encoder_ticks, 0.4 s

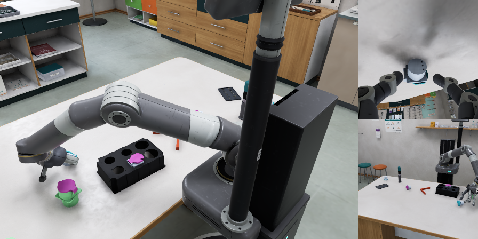R joints -54 58 -19 74 -50 63 16, 681 327 58, 48 -47 -74, 81 57 16, 59, tips 0 -42 176, 30 124 157, 0 40 178, -30 124 158. Torso joints 680. Base. Camera -322 659 915, 58 -59 -57, -71 -71 1
1431,2705,1837,2890,1474,2763,2235,59,0,-42,176,30,124,157,0,40,178,-30,124,158,680,0,0,2048

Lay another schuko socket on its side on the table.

1429,2704,1837,2888,1473,2771,2230,59,0,-43,176,30,124,157,0,39,178,-30,125,156,680,0,0,2048
